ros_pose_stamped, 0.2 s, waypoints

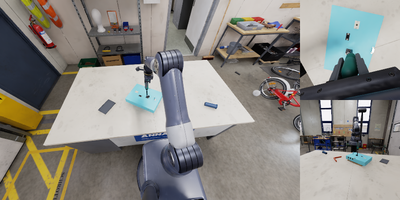R 632 117 218, 0 15 -99, 100 -5 -1, 31. Base. Head -6 54. Camera 14 146 843, 58 -6 -81, -10 -99 0
pose: {position: {x: 0.6317, y: 0.1168, z: 0.2180}, orientation: {x: -0.724, y: -0.686, z: -0.053, w: 0.054}}
gripper: {position: 0.0307}
base: {forward: 0.0000, left: 0.0000, turn_left: 0.000}
head: {pan: -0.103, tilt: 0.941}

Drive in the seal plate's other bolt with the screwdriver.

pose: {position: {x: 0.6305, y: 0.1166, z: 0.2142}, orientation: {x: -0.724, y: -0.686, z: -0.050, w: 0.055}}
gripper: {position: 0.0000}
base: {forward: 0.0002, left: 0.0002, turn_left: 0.000}
